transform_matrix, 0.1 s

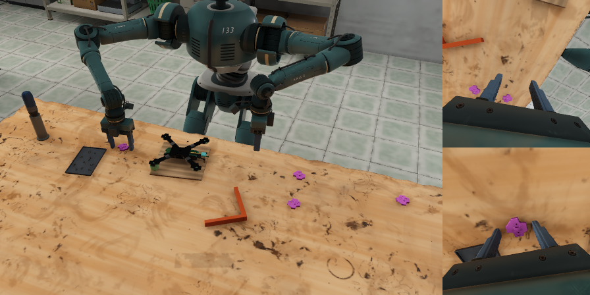R 459 -247 12, 0 0 -100, -16 99 0, 66. L 402 268 132, 0 0 -100, -99 -16 0, 57. Base. Camera 1361 481 905, -73 -26 -63, -34 94 0
right matrix: -0.987 -0.162 0.002 0.459 -0.162 0.987 0.000 -0.247 -0.002 0.000 -1.000 0.012; gripper: 0.066
left matrix: 0.160 -0.987 -0.003 0.402 -0.987 -0.160 -0.001 0.268 0.000 0.003 -1.000 0.132; gripper: 0.057
base: 0.000 0.000 0.000

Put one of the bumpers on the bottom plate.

right matrix: -0.987 -0.162 0.003 0.459 -0.162 0.987 0.000 -0.247 -0.003 -0.001 -1.000 0.012; gripper: 0.026
